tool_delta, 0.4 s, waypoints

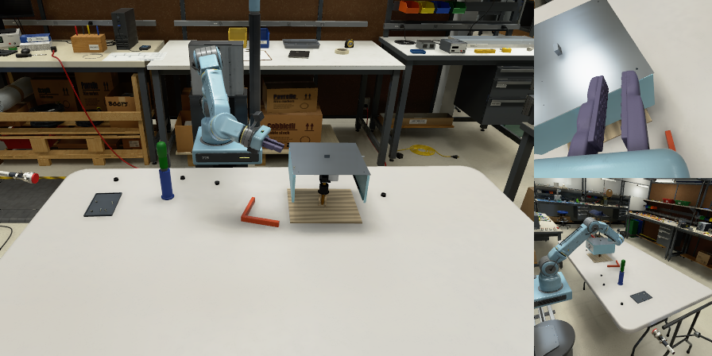R 42 547 1170, 92 24 -29, -30 0 -95, 14. Base. Camera 811, 0 49 87, 100 -1 0

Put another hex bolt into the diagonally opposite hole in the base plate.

R484502365543474484502 B500500500
